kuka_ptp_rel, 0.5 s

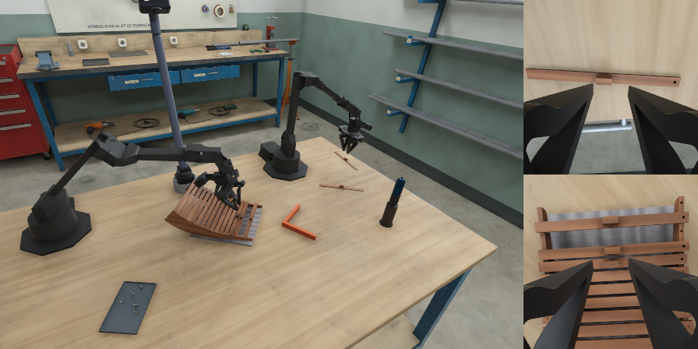R joints 69 45 47 -6 70 -160, 303 95 88, 20 24 -95, 76 -65 0, 32. L joints -79 3 120 0 57 3, 122 790 57, 0 0 -100, -99 14 0, 32. Camera 1048 -253 751, -72 43 -54, 49 87 4

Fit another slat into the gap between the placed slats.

R: PTP_REL {A1 0.01, A2 -0.12, A3 -0.21, A4 0.00, A5 0.02, A6 0.00}
